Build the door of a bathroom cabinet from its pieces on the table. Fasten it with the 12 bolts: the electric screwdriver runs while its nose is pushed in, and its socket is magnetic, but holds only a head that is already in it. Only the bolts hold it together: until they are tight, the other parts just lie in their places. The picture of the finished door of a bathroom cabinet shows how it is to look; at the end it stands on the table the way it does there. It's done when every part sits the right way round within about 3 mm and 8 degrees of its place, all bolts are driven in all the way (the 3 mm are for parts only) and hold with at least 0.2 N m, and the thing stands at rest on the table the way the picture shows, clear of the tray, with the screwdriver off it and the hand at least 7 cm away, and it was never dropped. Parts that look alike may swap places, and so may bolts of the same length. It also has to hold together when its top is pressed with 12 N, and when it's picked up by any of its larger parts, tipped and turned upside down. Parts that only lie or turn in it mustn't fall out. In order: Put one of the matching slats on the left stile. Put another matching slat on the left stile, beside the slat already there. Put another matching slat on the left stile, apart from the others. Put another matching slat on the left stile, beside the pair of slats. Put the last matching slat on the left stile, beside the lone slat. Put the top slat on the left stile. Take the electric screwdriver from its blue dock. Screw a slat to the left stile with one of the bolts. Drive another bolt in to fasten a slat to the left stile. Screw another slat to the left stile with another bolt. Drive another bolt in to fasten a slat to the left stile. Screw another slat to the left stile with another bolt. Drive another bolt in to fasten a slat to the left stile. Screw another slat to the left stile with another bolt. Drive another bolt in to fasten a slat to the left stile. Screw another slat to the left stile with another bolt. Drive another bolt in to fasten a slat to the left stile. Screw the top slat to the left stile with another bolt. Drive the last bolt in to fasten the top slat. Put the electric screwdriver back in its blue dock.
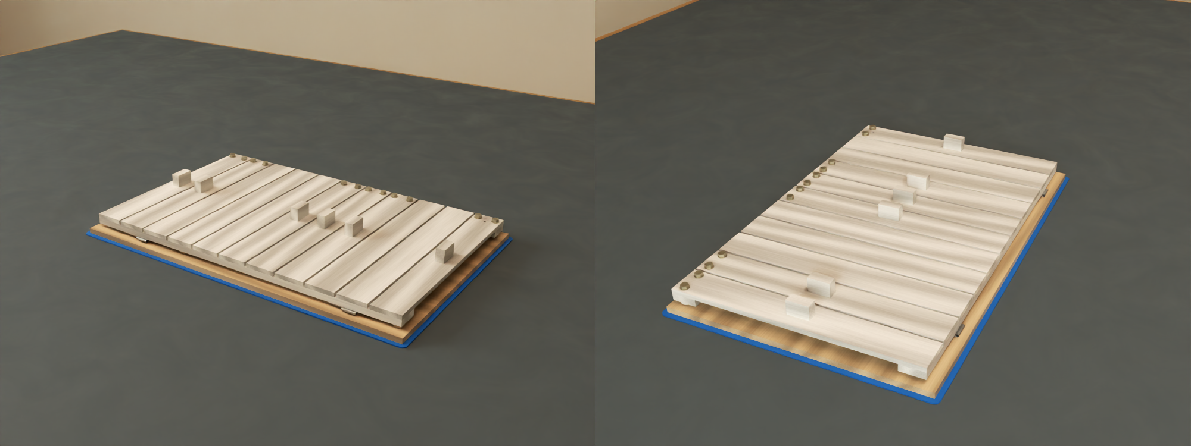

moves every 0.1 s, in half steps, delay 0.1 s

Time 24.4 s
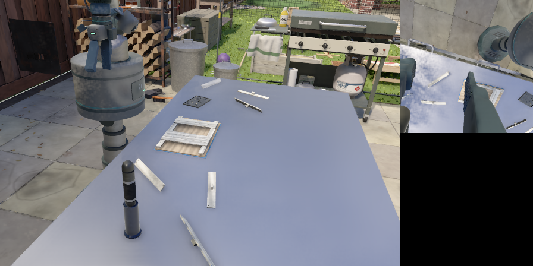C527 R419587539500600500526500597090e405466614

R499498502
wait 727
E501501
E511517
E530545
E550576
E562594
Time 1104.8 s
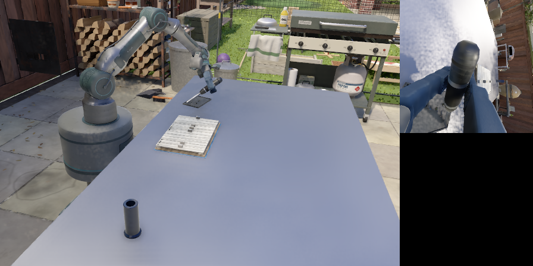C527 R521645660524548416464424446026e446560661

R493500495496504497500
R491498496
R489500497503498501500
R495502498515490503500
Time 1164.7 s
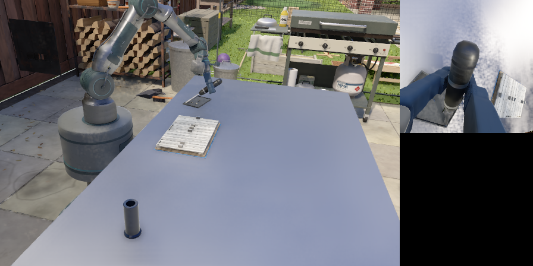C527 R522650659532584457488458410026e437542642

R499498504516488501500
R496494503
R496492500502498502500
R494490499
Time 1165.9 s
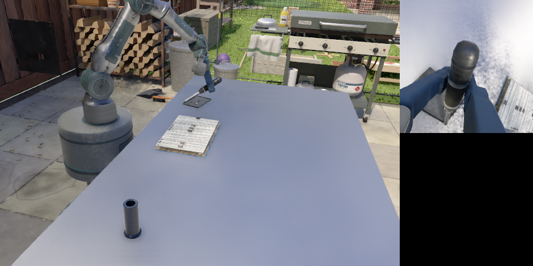C527 R522649660533590470497469405026e434538637

R510476501
R508474501
R502480502
R500488502
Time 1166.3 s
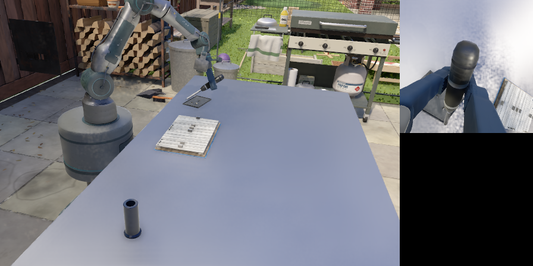C527 R524645660532590470497469405026e434538637

R498494500
hold
hold
hold
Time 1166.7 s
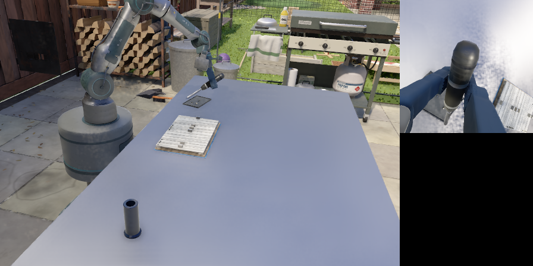C527 R525644661533590470497469405026e434538637

hold
hold
hold
hold
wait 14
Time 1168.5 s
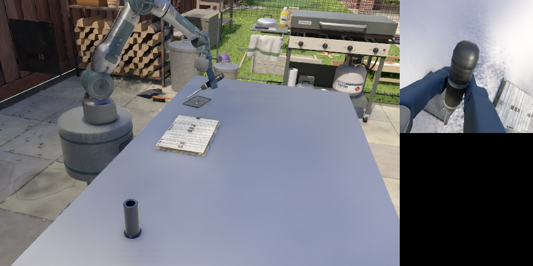C527 R525644661533590470497469405026e434538637

hold
hold
hold
hold
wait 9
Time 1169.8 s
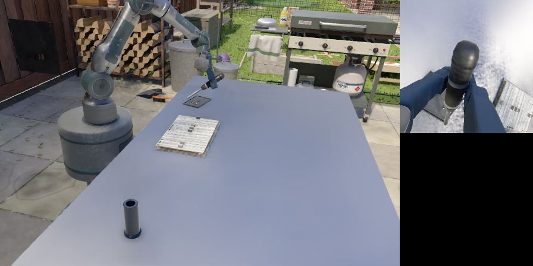C527 R525644661533590470497469405026e434538637

hold
hold
hold
hold
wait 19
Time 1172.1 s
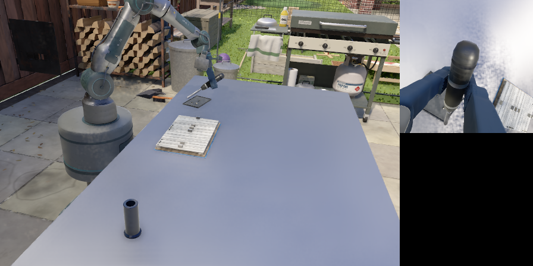C527 R525644661533590470497469405026e434538637

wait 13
R498492496
R495486492500504498500
R492476481501510494500
R486470465501518490500
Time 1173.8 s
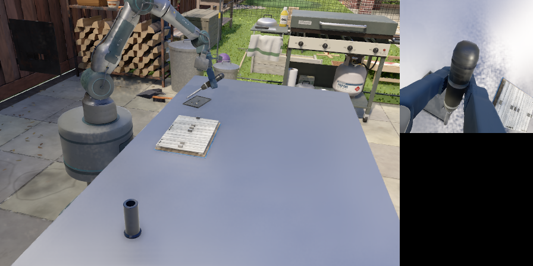C527 R525643660533590470496469405026e433537636

R479464448502524486500
R472460434501528482500
R467458421500532482500
R464460412499534482500
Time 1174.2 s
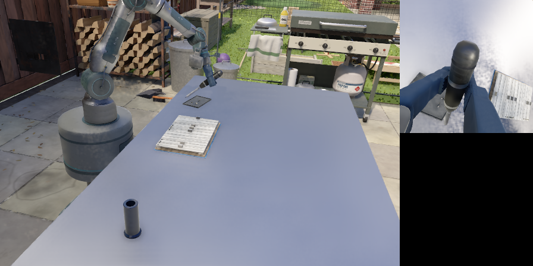C527 R521637650537586465478472407026e427533631

R461466410496534480500
R462468412494534481500
R461470412493534481500
R456472412495534482500
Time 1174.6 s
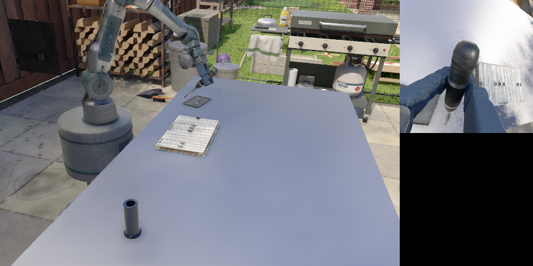C527 R514630632539580455453475415026e418528624

R450476413493534481500
R449476418490534483500
R448478424489534483500
R448478426489534485500
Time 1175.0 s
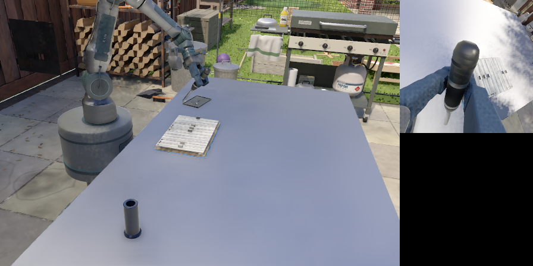C527 R505626615538572442431480430026e410525619

R448480427488534483500
R448482432487534484500
R448486436485534486500
R448486437484534487500
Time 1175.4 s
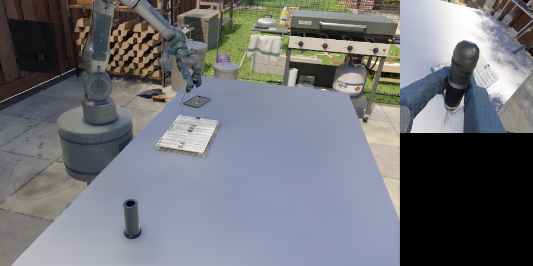C527 R495623600531563429415485450026e406524616

R446486441485534487500
R449486446484534488500
R453488452483534489500
R457490460482534490500
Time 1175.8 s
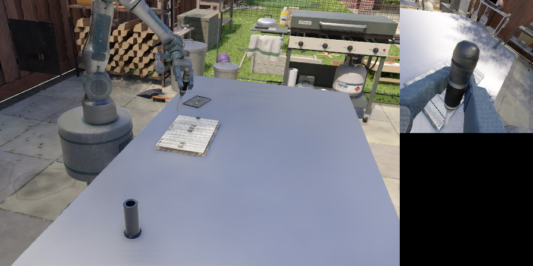C527 R485620588518553417404489472026e406524615

R457492468482534491500
R460494474481534492500
R464498479481534493500
R469500484482534495500
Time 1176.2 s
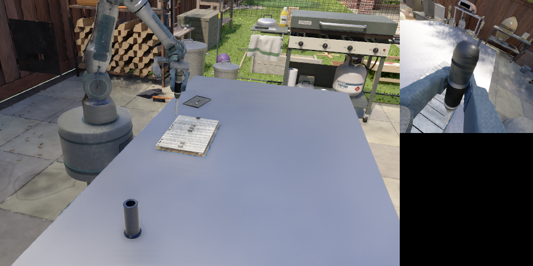C527 R476619581501541409400495497026e413526617

R474504490482532496500
R478506498486526497500
R484508502488520498500
R489508504493512497500
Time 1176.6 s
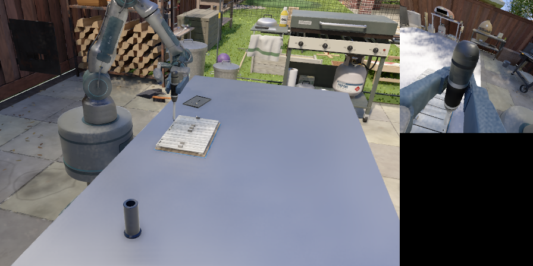C527 R471620579481530406402498519026e424530620

R493510504496506499500
hold
R498500499500502500500
hold
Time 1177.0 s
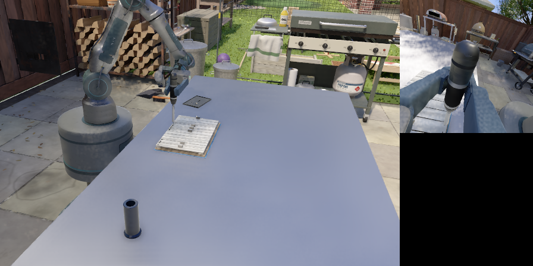C527 R470623580476526406403500525026e429532622

R498496499501500498500
hold
hold
hold
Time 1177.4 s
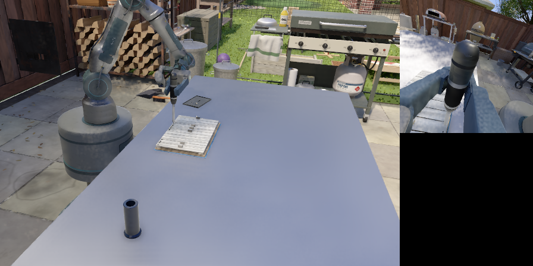C527 R470622580476526407403501525026e429532621

hold
hold
hold
hold
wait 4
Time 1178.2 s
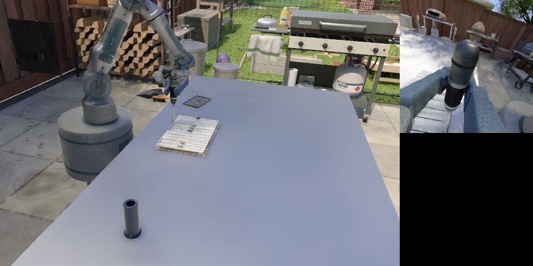C527 R470622580476526407403501525026e429532621

hold
hold
hold
hold
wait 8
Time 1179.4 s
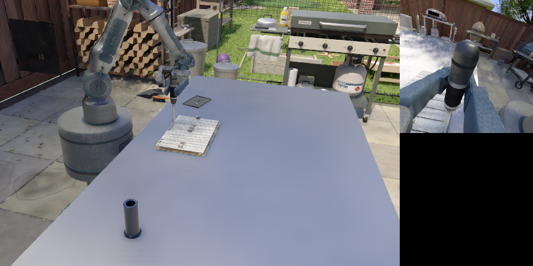C527 R470622580476526407403501525026e429532621

hold
hold
hold
hold
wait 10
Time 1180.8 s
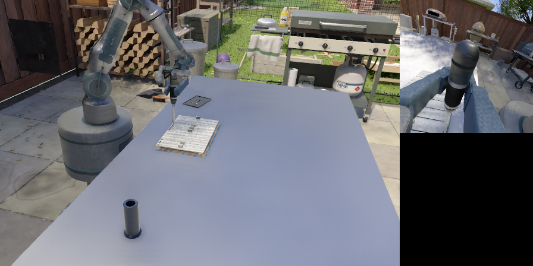C527 R470622580476526407403501525026e429532621

hold
hold
hold
hold
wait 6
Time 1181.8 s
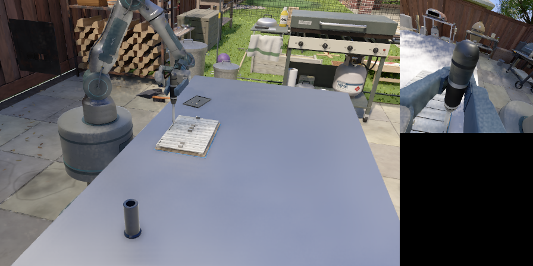C527 R470622580476526407403501525026e429532621

hold
hold
hold
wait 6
R499498498
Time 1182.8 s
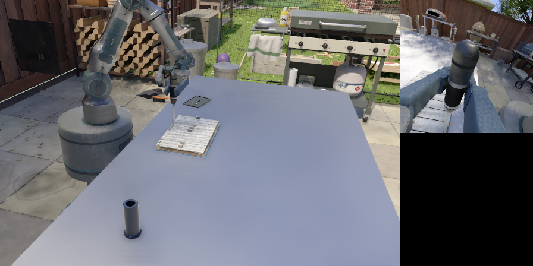C527 R470622580476526407403501525026e429532621

R499504498
R499508498
R498506499
hold
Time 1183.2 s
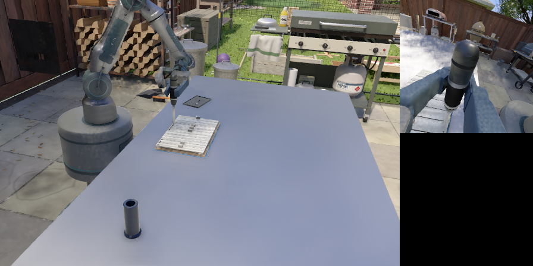C527 R470624580476526407403501525026e430532622

hold
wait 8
R498500499
R498504499
R498506501
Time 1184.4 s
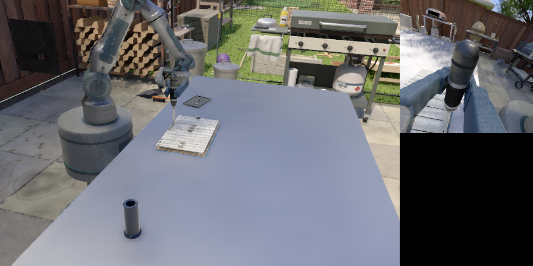C527 R470624580476526407403501525026e430533622

R498506501
R499508498
R499510498
R499508498
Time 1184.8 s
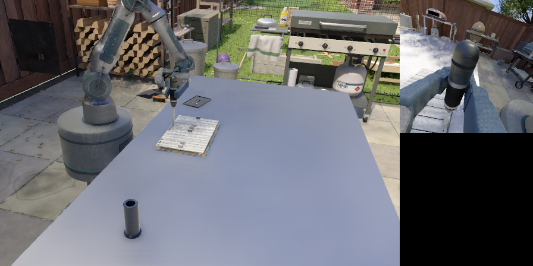C527 R470626580476526407403500525026e431533622

R499506498
hold
hold
hold
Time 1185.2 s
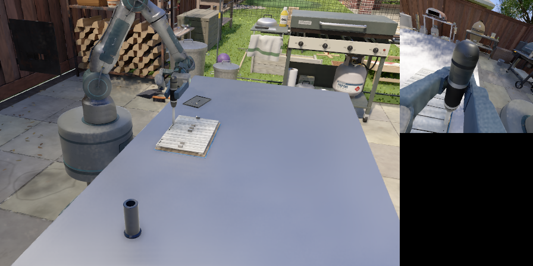C527 R470626580476526407403500525026e432533622

hold
R498506499
hold
hold
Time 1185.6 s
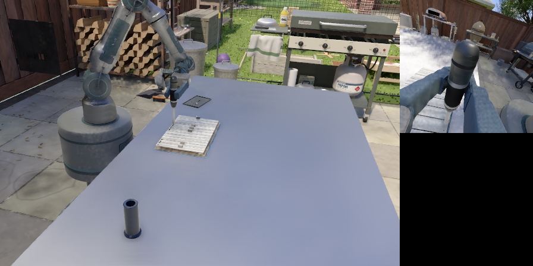C527 R470626580476526407403501525026e432533622

hold
hold
hold
hold
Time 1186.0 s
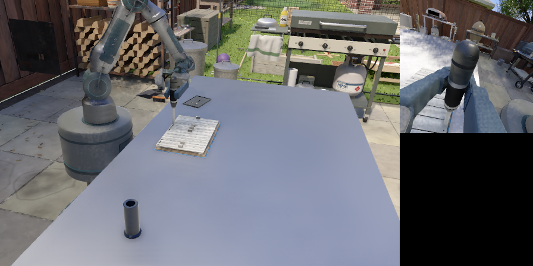C527 R470626580476526407403501525026e432533622

hold
R498506499
hold
hold
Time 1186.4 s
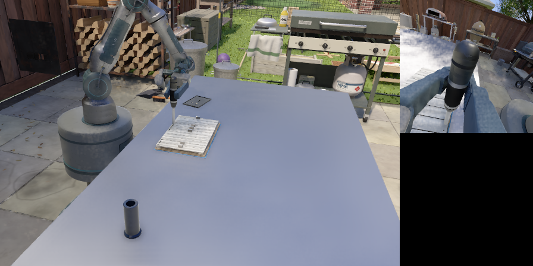C527 R470626580476526407403501525026e432533622

hold
hold
R499506498
hold
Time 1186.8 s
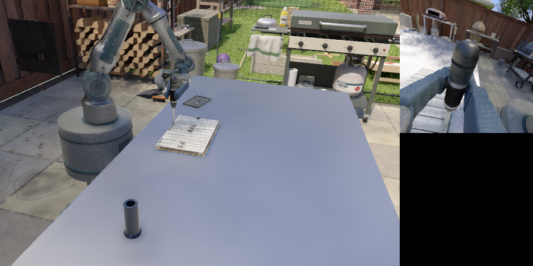C527 R470626580476526407403501525026e432533622

hold
hold
hold
hold
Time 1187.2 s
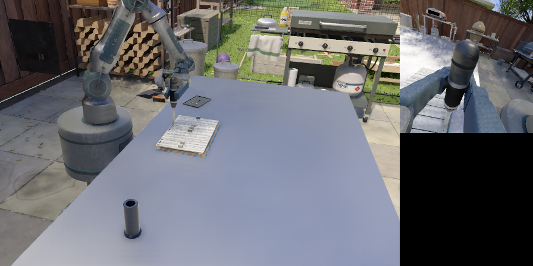C527 R470627580476526407403501525026e432534622

R500504500
hold
R500506500
hold
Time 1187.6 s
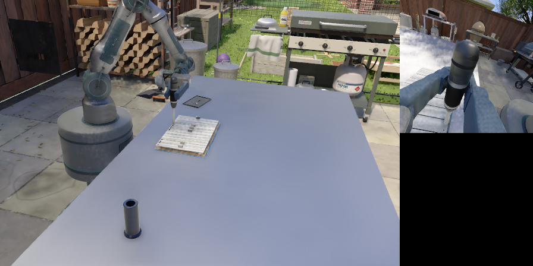C527 R470627580476526407403500525026e432534623

hold
hold
hold
hold
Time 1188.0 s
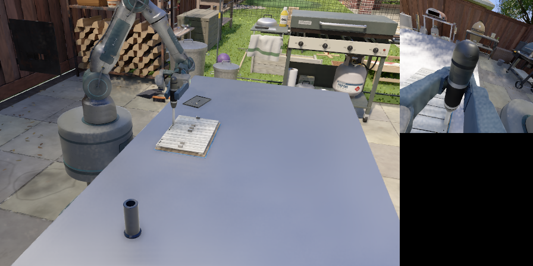C527 R470627580476526407403500525026e433534623

hold
hold
hold
hold
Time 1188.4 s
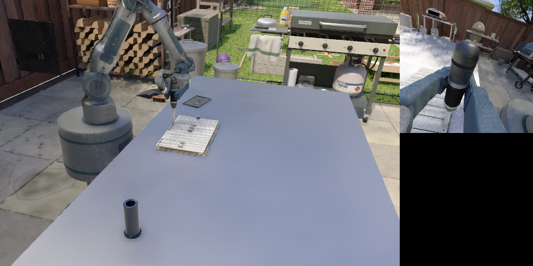C527 R470627580476526407403500525026e433534623

hold
hold
hold
hold
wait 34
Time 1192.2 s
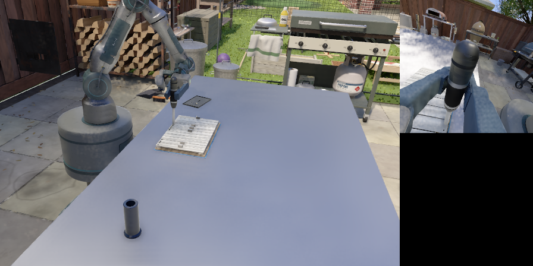C527 R470627580476526407403500525026e433534623

hold
hold
hold
hold
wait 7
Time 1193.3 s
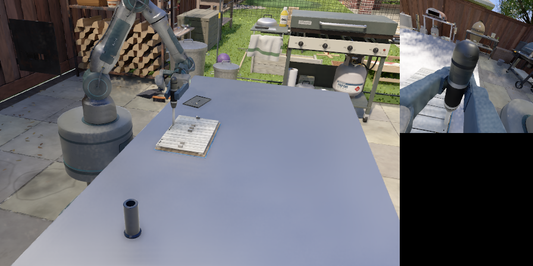C527 R470627580476526407403500525026e433534623

hold
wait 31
R500500500
R500494500
R498490501
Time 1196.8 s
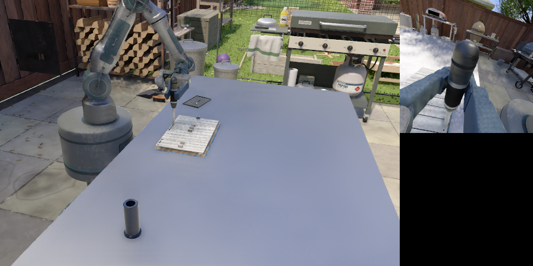C527 R470627580476526407403500525026e433534623

R498490501
R498488501
R498480501
R498476499
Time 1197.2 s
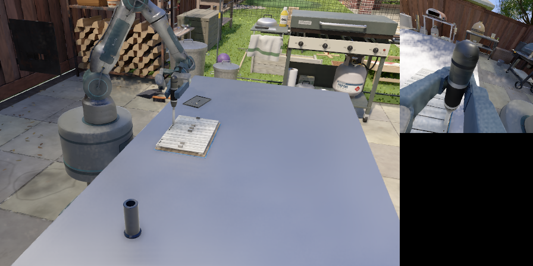C527 R470625580476526407403500525026e431533622

R498476499
R499478498501498502500
R506480498503494503500
R517482502506488507500
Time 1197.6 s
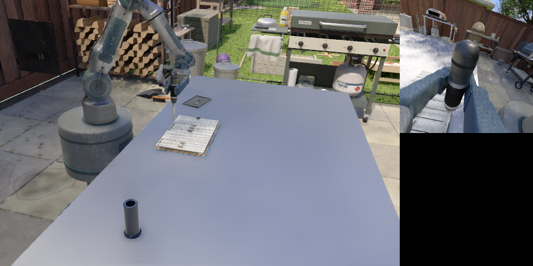C527 R470621580476527407403500525026e428531621

R529484510511480510500
R541486522513474514500
R549488534512472517500
R557492547513470519500
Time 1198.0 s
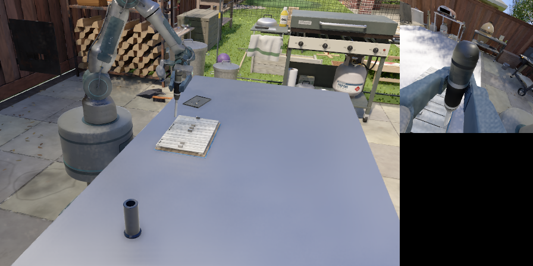C527 R476618582486531406401492512026e424530621

R561494557512470520500
R564498567510470519500
R566502571511470520500
R567506575509470521500
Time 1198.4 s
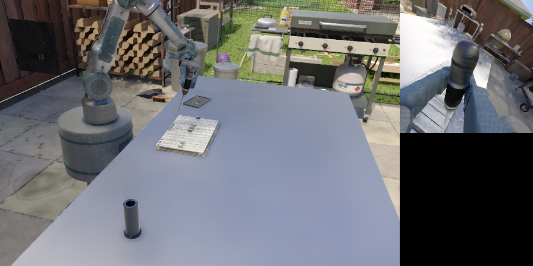C527 R489617593500538407403477491026e424530624

R568508578508470520500
R567510583507470520500
R564508586506472519500
R560510587505472519500
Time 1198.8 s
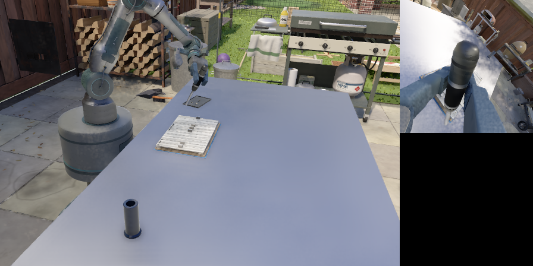C527 R503619610513544411412464470026e429534631

R557510587504472519500
R557512589503472520500
R556514594503474518500
R556518594500474517500
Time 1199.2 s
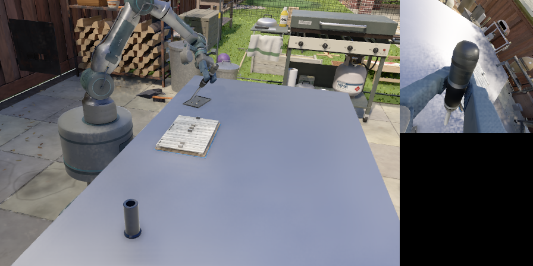C527 R516622628522549415426452453026e435539639

R554522591499474517500
R551526590498474520500
R548530591497472520500
R546530594496472519500
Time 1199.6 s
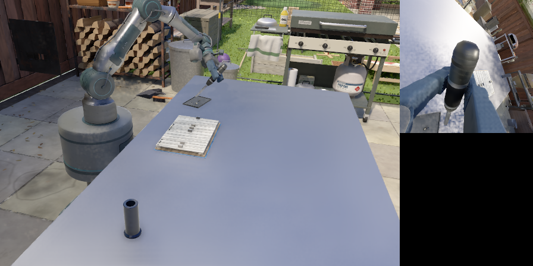C527 R527627648530552420442443442026e441548649

R544528597497472518500
R538532595497472520500
R532540589494470520500
R524542572493474516500
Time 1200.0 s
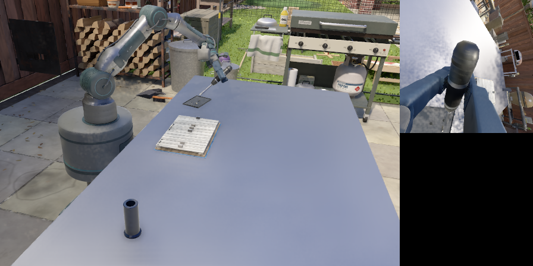C527 R537634667537554425463434435026e447559659

R515538552494480513500
R508528529498486507500
R505520511499492504500
R502508500
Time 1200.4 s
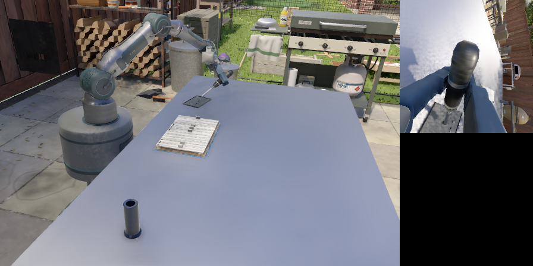C527 R541642679543554428480428434026e449568666

R500502498
hold
hold
hold
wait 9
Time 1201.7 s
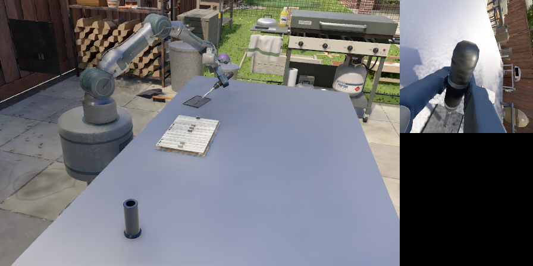C527 R541644680543555428481428433026e450568667

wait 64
R494498499500498502500
R490502502500494502500
R486504503502492500500
R485506499
R489504496
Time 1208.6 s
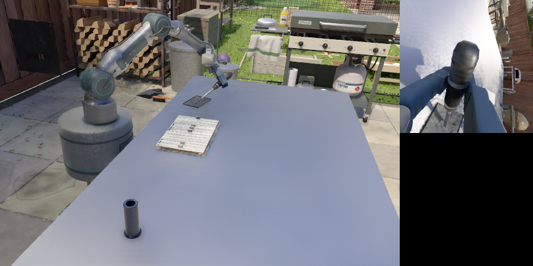C527 R540645680545555430484428433026e449567666

R493504495500500502500
R491502495
R487498494
R485494492
